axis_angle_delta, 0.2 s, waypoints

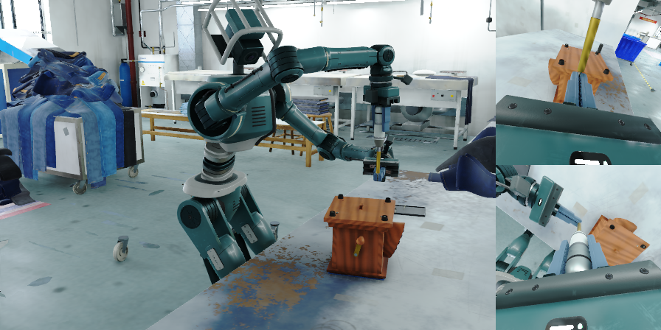R 533 -75 360, 4 4 -100, 77 -64 1, 31. L 530 -70 203, 9 -99 -9, -100 -9 0, 2. Base. Camera 816 -1626 623, -41 88 -24, 91 42 -2

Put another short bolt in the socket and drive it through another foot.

right position: 0.0 0.0 -0.7; rotation: -0.99 0.10 -0.12 0.1; gripper: 0.0
left position: 0.0 0.0 0.2; rotation: -0.90 -0.43 -0.03 0.3; gripper: 0.5
base: 0.0 0.0 0.0
